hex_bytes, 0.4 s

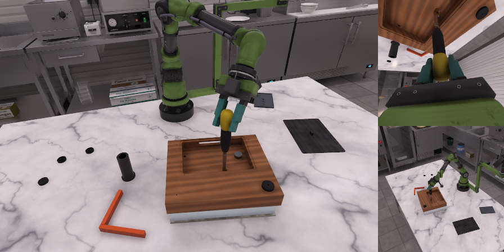R 77 345 481, -35 81 -46, 80 1 -60, 38. Camera 592, -3 58 81, 100 5 0

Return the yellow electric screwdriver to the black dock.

7F97FF7F6800800800FFF
